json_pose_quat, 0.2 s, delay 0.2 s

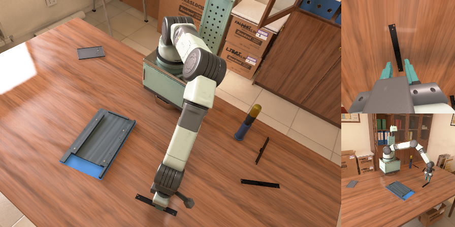R 498 294 823, 0 0 -100, -97 -24 0, 35. Camera 781 397 1703, -56 -28 -78, -57 81 12
{"arm": {"position": [0.498, 0.294, 0.823], "rotation": [0.002, -0.787, 0.617, -0.002], "gripper": 0.035}}

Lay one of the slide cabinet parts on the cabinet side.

{"arm": {"position": [0.499, 0.291, 0.788], "rotation": [0.002, -0.787, 0.617, -0.001]}}
